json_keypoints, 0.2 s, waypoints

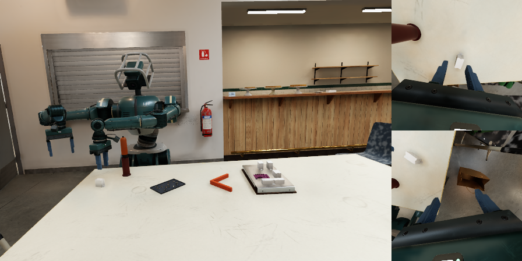R 420 -330 181, 0 0 -100, 50 -87 0, 84. L 446 -127 107, 0 0 -100, 96 -30 0, 42. Base. Camera 1571 284 467, -98 6 -18, 6 100 -4
{"right": {"points": [420.1, -330.2, 301.2, 393.8, -285.0, 181.3, 445.8, -374.9, 181.0]}, "left": {"points": [446.2, -126.9, 227.4, 475.4, -136.0, 107.3, 416.3, -117.7, 107.5]}, "base": [0.0, 0.0, 0.000]}

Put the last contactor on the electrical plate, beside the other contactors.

{"right": {"points": [419.4, -331.8, 301.1, 393.3, -286.3, 181.3, 445.3, -376.3, 180.9]}, "left": {"points": [445.6, -128.7, 227.1, 475.0, -137.5, 107.1, 415.9, -119.2, 107.2]}, "base": [-14.0, -13.7, 0.000]}
